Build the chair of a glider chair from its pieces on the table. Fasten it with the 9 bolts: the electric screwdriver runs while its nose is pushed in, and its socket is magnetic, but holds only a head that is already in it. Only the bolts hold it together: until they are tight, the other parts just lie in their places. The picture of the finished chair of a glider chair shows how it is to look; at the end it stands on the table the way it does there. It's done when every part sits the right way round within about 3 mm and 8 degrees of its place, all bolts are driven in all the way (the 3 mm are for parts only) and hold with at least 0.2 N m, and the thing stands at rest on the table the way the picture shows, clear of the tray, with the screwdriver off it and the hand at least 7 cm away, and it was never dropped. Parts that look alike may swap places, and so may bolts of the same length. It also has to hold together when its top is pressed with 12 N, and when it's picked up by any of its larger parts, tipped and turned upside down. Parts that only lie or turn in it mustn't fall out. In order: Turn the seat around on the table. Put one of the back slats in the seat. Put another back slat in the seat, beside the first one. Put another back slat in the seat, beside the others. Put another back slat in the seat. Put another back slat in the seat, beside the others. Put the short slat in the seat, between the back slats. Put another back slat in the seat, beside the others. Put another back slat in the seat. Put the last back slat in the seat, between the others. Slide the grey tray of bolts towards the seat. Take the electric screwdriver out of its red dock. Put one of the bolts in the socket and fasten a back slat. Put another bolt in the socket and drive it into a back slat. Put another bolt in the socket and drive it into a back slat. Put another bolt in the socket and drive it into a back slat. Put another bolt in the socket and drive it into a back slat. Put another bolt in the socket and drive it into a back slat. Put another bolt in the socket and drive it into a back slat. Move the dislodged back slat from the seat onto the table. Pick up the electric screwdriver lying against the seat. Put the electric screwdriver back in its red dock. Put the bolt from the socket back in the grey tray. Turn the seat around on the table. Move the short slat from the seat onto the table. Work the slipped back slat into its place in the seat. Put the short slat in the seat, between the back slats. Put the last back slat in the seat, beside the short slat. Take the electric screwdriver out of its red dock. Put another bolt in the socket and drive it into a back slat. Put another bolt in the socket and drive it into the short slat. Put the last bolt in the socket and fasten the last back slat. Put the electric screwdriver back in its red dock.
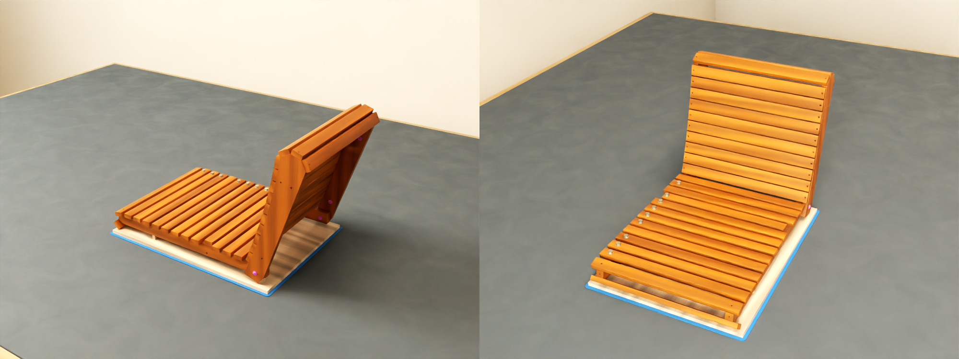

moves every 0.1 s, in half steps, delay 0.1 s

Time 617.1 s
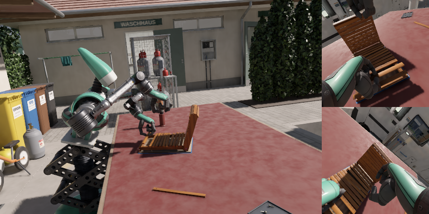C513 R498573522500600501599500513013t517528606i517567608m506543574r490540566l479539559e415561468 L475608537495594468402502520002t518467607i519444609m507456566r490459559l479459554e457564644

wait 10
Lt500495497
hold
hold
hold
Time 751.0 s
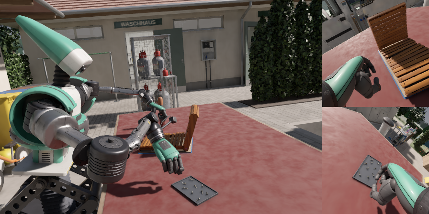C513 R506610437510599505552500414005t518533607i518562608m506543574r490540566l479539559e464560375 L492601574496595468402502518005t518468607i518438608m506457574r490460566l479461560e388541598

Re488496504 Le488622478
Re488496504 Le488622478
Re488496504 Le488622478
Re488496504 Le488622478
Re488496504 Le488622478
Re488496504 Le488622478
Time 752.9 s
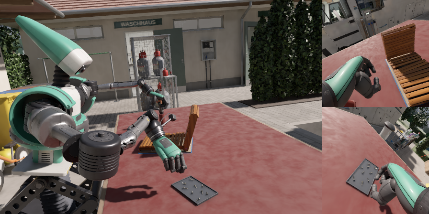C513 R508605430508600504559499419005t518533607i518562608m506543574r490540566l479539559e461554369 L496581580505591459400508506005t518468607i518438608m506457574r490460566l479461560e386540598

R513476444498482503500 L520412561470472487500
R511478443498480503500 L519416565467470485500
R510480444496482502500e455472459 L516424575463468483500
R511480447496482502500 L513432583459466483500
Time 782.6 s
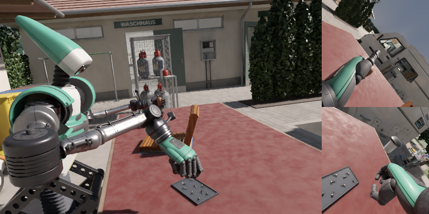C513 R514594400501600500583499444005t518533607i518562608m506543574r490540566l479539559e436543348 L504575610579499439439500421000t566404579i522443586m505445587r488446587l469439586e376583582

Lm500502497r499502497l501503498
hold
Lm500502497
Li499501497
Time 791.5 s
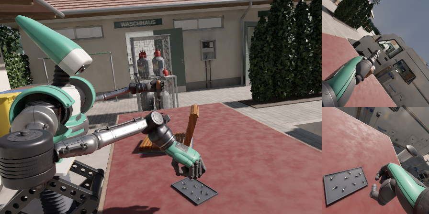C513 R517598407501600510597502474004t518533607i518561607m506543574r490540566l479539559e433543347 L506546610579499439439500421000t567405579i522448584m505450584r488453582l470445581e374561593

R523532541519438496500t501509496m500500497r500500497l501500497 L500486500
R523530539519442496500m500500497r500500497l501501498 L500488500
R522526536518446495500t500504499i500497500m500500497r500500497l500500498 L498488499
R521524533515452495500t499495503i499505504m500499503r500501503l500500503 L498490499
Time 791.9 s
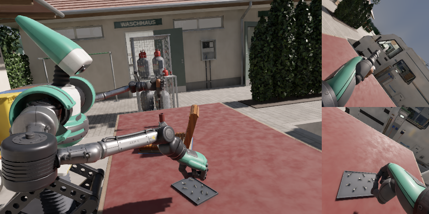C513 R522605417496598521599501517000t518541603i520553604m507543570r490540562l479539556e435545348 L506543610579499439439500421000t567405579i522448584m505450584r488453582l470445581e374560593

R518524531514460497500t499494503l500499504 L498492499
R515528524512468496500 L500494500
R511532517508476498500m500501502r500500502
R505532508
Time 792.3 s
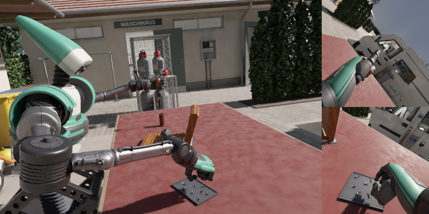C513 R525610423490595528590496544000t517537606i519557607m507542573r490541565l479539559e440549351 L506542610579499439439500421000t567405579i522448584m505450584r488453582l470445581e374559593

R501524503503496499500
R498512499
hold
hold
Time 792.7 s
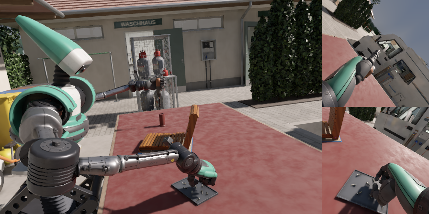C513 R526615424489595530587495549000t517536606i519558608m507543574r490540566l479539560e442551352 L506542610579499439439500421000t567405579i522448584m505450584r488453582l470445581e374559593

hold
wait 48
R498502503500498500500
R496504507
R495506511500496500500
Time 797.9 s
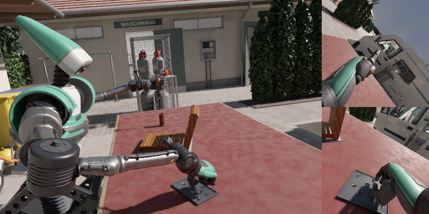C513 R526615425489595530587495550000t517536606i519558608m507543574r490540566l479539560e442551352 L506542610579499439439500421000t567405579i522448584m505450584r488453582l470445581e374559593

R494508513500496500500
R494512513
R493516510
R496514507
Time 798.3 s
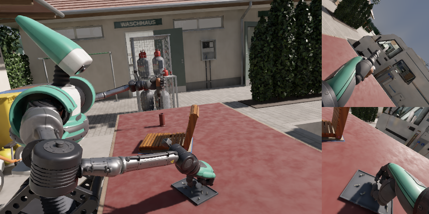C513 R525617427488595529586495551000t517536606i519558608m507543574r490540566l479539560e443552353 L506542610579499439439500421000t567405579i522448584m505450584r488453582l470445581e374559593

R498510503
R500506500
hold
hold
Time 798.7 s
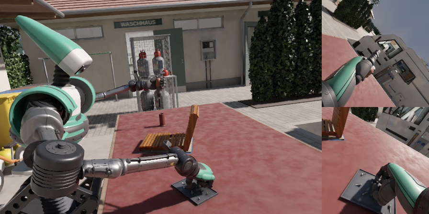C513 R524620428488595529586495551000t517536606i519558608m507543574r490540566l479539560e443553354 L506542610579499439439500421000t567405579i522448584m505450584r488453582l470445581e374559593

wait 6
R500500500
R500504500
R498506499
R498506499
R498504499
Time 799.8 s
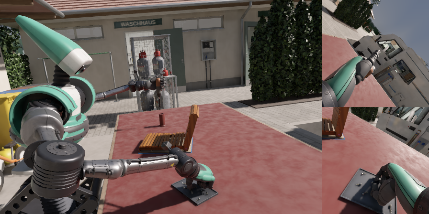C513 R524620428488595529586495551000t517536606i519558608m507543574r490540566l479539560e443553354 L506542610579499439439500421000t567405579i522448584m505450584r488453582l470445581e374559593

R500504500
R500504500
R500504500
hold
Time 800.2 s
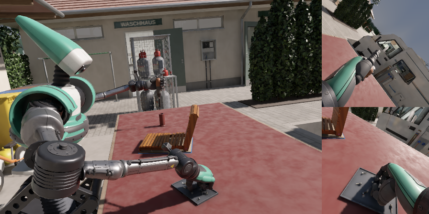C513 R524621428488595529586495551000t518536606i519558608m507543574r490540566l479539560e444553354 L506542610579499439439500421000t567405579i522448584m505450584r488453582l470445581e374559593

R500498500t500500501
hold
hold
R498500499
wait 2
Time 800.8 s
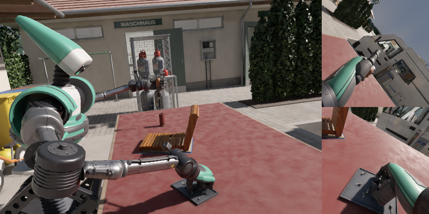C513 R524621428488595529586495551000t518536606i519558608m507543574r490540566l479539560e444553354 L506542610579499439439500421000t567405579i522448584m505450584r488453582l470445581e374559593

hold
R498502499
R500504500t500501500i500499500
R500506500t500501499i500498499r500500499
Rt500503498i500496498m500500498r500500497l500500498
R500506500t500505497i501495497m500500497
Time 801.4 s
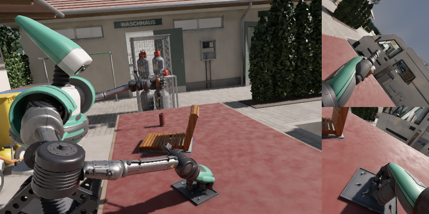C513 R524622428488595529586495551000t518537605i519557607m507543574r490540566l479539559e444553354 L506542610579499439439500421000t567405579i522448584m505450584r488453582l470445581e374559593

Rt500502499i500498499m500500497r500500497l501500497
Rt500503500i500498500m500500497r500500497l501501497
Ri500498500m500500497r500500497
R499500497i500497499m500500497r500500497l500500498
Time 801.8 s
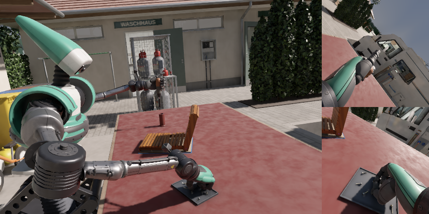C513 R524622428489595530586494551000t518540604i519554606m507543570r490540562l479539556e444554354 L506542610579499439439500421000t567405579i522448584m505450584r488453582l470445581e374559593

R499498497t500503499i500496499m500500497r500500497l500500498
R498494499t500504499m500500497l500500498
R498488499i501496498m500500497r500501497l500501498
R500482500t501505498i501496498m500500497l500501498
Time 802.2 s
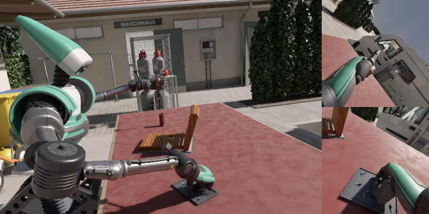C513 R524621428488595529586495551000t518540605i519553607m507543566r490540559l479540553e444553354 L506542610579499439439500421000t567405579i522448584m505450584r488453582l470445581e374559593

R500480500i501495498m500501498
R500482500r499501499l500501499
R500486500i501495497m500501499
R500492500r499502499l500501499
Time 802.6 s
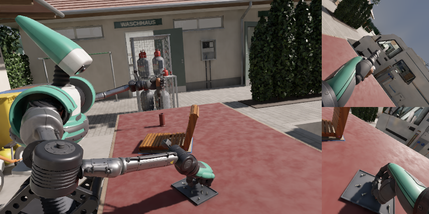C513 R524618428488595529586495551000t518540606i519553607m507544564r490541557l479541551e443552353 L506542610579499439439500421000t567405579i522448584m505450584r488453582l470445581e374559593

hold
hold
hold
hold
hold
hold
hold
hold
hold
hold
hold
hold
hold
hold
R498498499
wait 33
R500496500t501509495i501492495m500500501r500500501l500500501 L498504496499502502500
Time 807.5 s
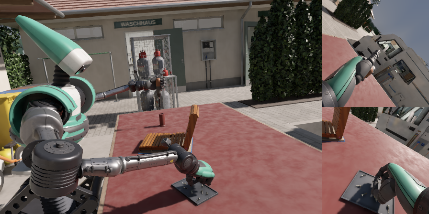C513 R524617428488595529586495551000t518540605i520553607m507545563r490543556l478542551e443552353 L506542610579499439439500421000t567405579i522448584m505450584r488453582l470445581e374559593

R500486500t502515491i502487491 L497518491496506502500
R498476503502500501500t503517489i503485489 L496534481492510505500
R493470507507498504500i504484489m500500499 L495548468487516506500
R486468517512498510500r500500499l501500499 L497556450482522505500
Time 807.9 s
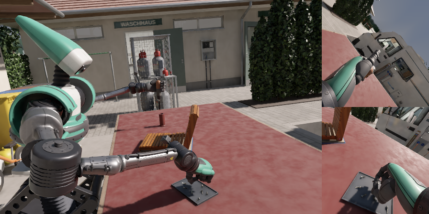C513 R524614428488595530586495551000t518541606i519553607m507545564r490543557l478542552e443552353 L505547607576498435435496424000t567405579i522448584m505450584r488453582l470445581e374562593

R481470526519498515500 L501560433482528502500
R476470537524498518500t503517488 L508554419483532501500r500501497
R473472542529498521500 L511544409482534498500
R469472547532498524500 L514530402483536496500l500501499
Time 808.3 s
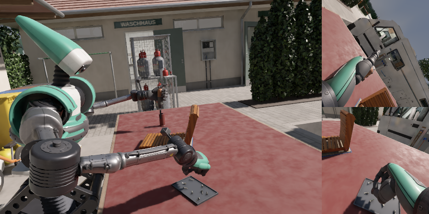C513 R520608435478588542585496552000t518541606i519553607m507545563r490543556l478542551e443551353 L505558593562489423422486439000t567405579i522448584m505450584r488453582l470445581e376571589

R468470549534498525500 L513520396486536496500
R469470551533498526500 L512510393487536494500m500501497
R469470551533498526500 L510502394488536492500r500501497
R467472550534498525500 L510494394489536491500e550550468
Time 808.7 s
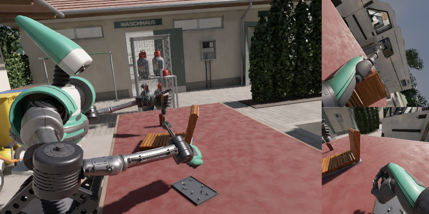C513 R513602445463571560585500552000t518541606i519553607m507545563r490543556l478542551e443554354 L507562572541478411409484462000t567405579i522448584m505450584r488453582l470446581e383580586

R468474549532498524500 L507488395493536488500
R469476547531498522500e505514508 L502482394494536487500r500501497
R472478544529500521500 L499476396494536487500
R475478538526500519500 L494472396494536487500
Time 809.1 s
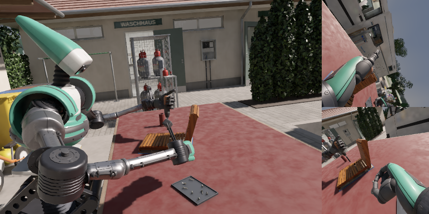C513 R507596456453550573584502554000t518541606i519553607m507545563r490543556l478542551e444557355 L507559550515470406401491487000t567405579i522448584m505450583r488453581l470446581e393588579

R476482537522498517500 L489470397495536485500l501501499
R478482533521498516500 L485466399497536483500r500501497
R479484529519498515500e495532508 L482464400498536482500
R482486524517500511500 L476462401500536481500m500501497l500501499
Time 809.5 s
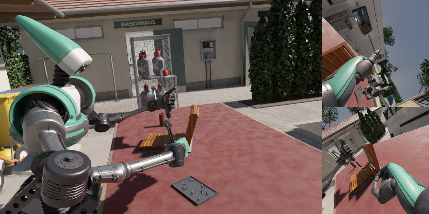C513 R502591463447532579584503555000t518541606i519553607m507545563r490543556l478542551e445561357 L504553530488466407401501512000t567405579i522448584m505450583r488454581l471447580e403592574

R484488521515500510500 L471460402500536481500r500501497e554504476
R488488518512500508500e496524507 L466458406501538479500
R489492517509498508500 L462458408500538478500m500501496l500501499
R493496510507500504500 L458458410501538477500r500501497
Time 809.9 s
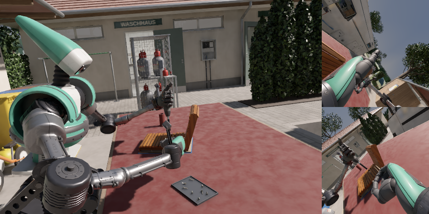C513 R499589467445521581583504555000t518541606i519553607m507545563r490543556l478542551e444566359 L497545511460469414409515538000t567405579i522448584m505450583r488454581l470447580e414594568

R497496505505500503500 L454456410502538475500e559490469
R497498501502500501500 L450458415505538474500l500501499
L449462421504536476500i500501496r500501497
L451472429504534479500
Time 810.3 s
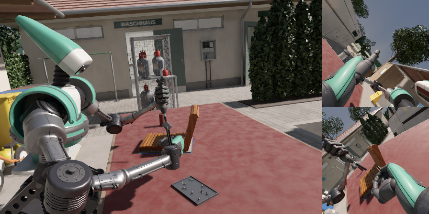C513 R498588468445518581583504556000t518541606i519553607m507545563r490543556l478542551e443568359 L487538494434479428425528560000t567405579i522448584m505451583r488454581l470448580e425593562

L453482436504530479500
L462496444505526482500m500501496
L475510457503518485500r500501497
L488520471501512491500l500501499
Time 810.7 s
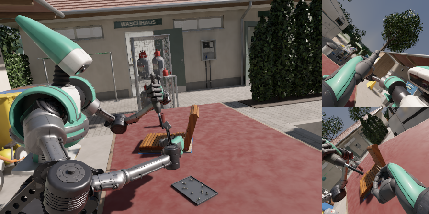C513 R498588468445518581583504556000t518541606i519553607m507545563r490543556l478542551e443568359 L478536482419490443443535575000t567405579i522448584m505451583r488455581l470448580e434591555

L498524482i500501496
L502520489
L501510496502498497500
Lr500501497
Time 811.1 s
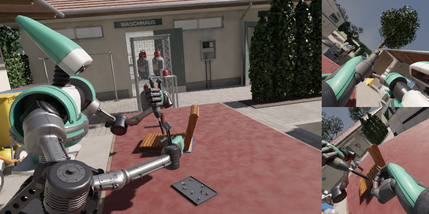C513 R498588468445518581583504556000t518541606i519553607m507545563r490543556l478542551e443568359 L477540478416491446447536577000t567405579i522449584m505451583r488455581l470448580e435592551

hold
L500498500499500497500
hold
hold
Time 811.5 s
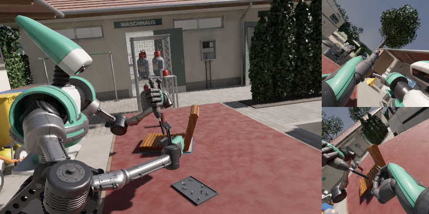C513 R498588468445518581583504556000t518541606i519553607m507545563r490543556l478542551e443568359 L477540478417493445447537576000t567405579i522449584m505451583r488455581l470448580e435592551

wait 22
R499498502501502498500
R499500504503510495500e484516499
R500500507507516490500
R497500508508522488500e464530496
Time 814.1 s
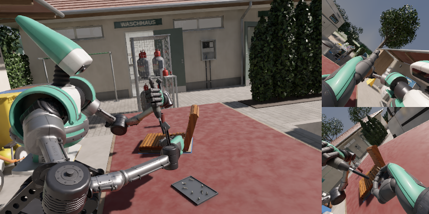C513 R499588469448518584585501552000t518541606i519553607m507545563r490543556l478542551e442569359 L477540478417493445447537576000t567405579i522449584m505451583r488455581l470448580e435592551

R497498505508526488500
R496500502508528491500e454534494
R498500503509530489500
R497500505510532488500e448546507
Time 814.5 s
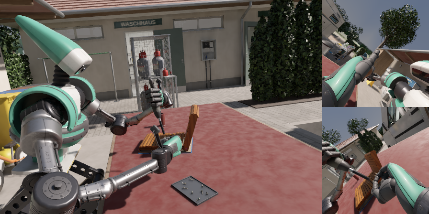C513 R499588470465517592593492536000t518541606i519553607m507545563r490543556l478542551e435574358 L477540478417493445447537576000t567405579i522449584m505451583r488455581l470448580e435592551

R497496505509532487500
R495496504510532488500
R495498504510534488500
R497500505509534489500
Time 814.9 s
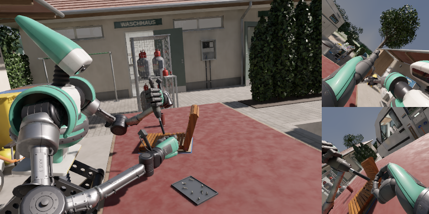C513 R499588471491512599597481511000t518541606i519553607m507545563r490543556l478542551e422586361 L477540478417493445447537576000t567405579i522449584m505451583r488455581l470448580e435592551

R497498505509532489500
R497498505509532489500
R495498504508532488500
R495496504508530488500
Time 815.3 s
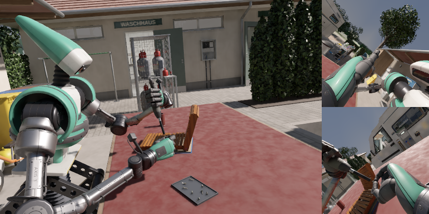C513 R500587472512507599596474490000t518541606i519553607m507545563r490543556l478542551e412594367 L477540478417493445447537576000t567405579i522449584m505451583r488455581l470448580e435592551

R498498503508526491500
R498500503507524493500
R498500503504520493500
R497498501503512495500
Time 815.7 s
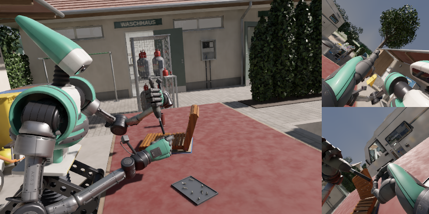C513 R500587472529501596591469472000t518541606i519553607m507545563r490543556l478542551e398604383 L477540478417493445447537576000t567405579i522449584m505451583r488455581l470448580e435592551

hold
R500500500
hold
hold
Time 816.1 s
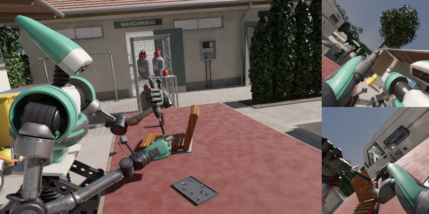C513 R500587472533500595590468469000t518541606i519553607m507545563r490543556l478542551e393607389 L477540478417493445447537576000t567405579i522449584m505451583r488455581l470448580e435592551

L499498502
hold
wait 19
R500498500499500497500
R500496500493498486500
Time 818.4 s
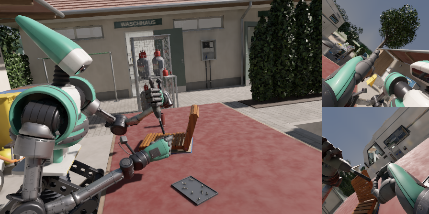C513 R500587472533500595590468469000t518541606i519553607m507545563r490543556l478542551e393607390 L477540479417493445447537576000t567405579i522449584m505451583r488455581l470448580e435592551

R502494501489494473500
R501494503487492465500
R499494502489492466500
R497496501490496479500
